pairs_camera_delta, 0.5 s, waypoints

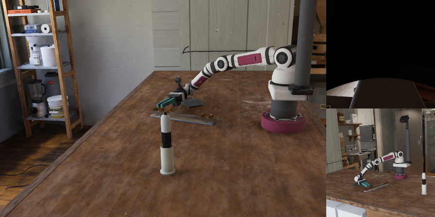R -9 -15 1555, -60 34 -72, 78 5 -63, 12. Camera 516, -4 -95 -31

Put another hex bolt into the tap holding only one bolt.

position x=+0 y=-7 z=-2 rotation rx=+3.9 ry=-2.5 rz=+5.4 grip=+28
